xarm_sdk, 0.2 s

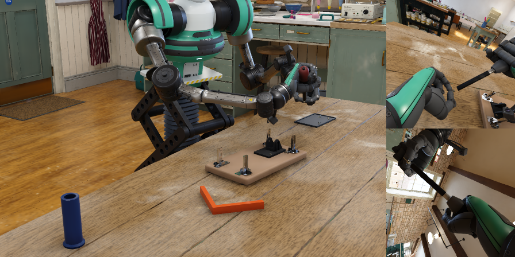R 635 51 237, 68 73 8, -63 52 58, 0, tips 36 63 103, 20 36 70, 5 35 71, -9 30 67, -21 28 66. L 520 103 119, 40 -70 -59, -85 -53 6, 0, tips 18 -40 105, 19 -53 107, 7 -44 67, -10 -41 59, -22 -40 54. Base. Camera 1612 -1289 594, -73 60 -31, 64 77 -1
right.set_servo_cartesian([635.4, 50.9, 236.7, 82.5, 53.9, 131.1])
right.set_gripper_position(0)
right.move_thumb(35.6, 62.6, 103.0)
right.move_index(19.9, 36.1, 70.2)
right.move_middle(5.4, 35.3, 70.6)
right.move_ring(-9.0, 30.0, 67.2)
right.move_little(-20.8, 28.4, 65.8)
left.set_servo_cartesian([520.4, 103.2, 119.0, 174.6, -53.8, -53.8])
left.set_gripper_position(0)
left.move_thumb(18.0, -40.4, 105.3)
left.move_index(19.0, -53.4, 106.8)
left.move_middle(6.8, -44.1, 66.6)
left.move_ring(-10.2, -41.3, 59.3)
left.move_little(-21.7, -40.2, 53.8)
base.move(0.0, 0.0, 0.0)

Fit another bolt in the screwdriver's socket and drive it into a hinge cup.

right.set_servo_cartesian([635.3, 50.9, 237.1, 83.0, 53.9, 131.5])
right.move_thumb(34.6, 65.0, 101.7)
right.move_index(20.4, 44.2, 57.3)
right.move_middle(6.1, 41.3, 53.6)
right.move_ring(-10.1, 40.6, 51.3)
right.move_little(-21.2, 39.2, 47.7)
left.set_servo_cartesian([520.2, 103.2, 119.2, 174.6, -53.8, -53.8])
left.move_thumb(18.1, -41.4, 104.5)
left.move_index(19.1, -52.7, 106.0)
left.move_middle(6.8, -44.2, 66.2)
left.move_ring(-10.3, -41.3, 59.2)
left.move_little(-21.4, -40.2, 53.8)
base.move(0.0, 0.2, 0.0)
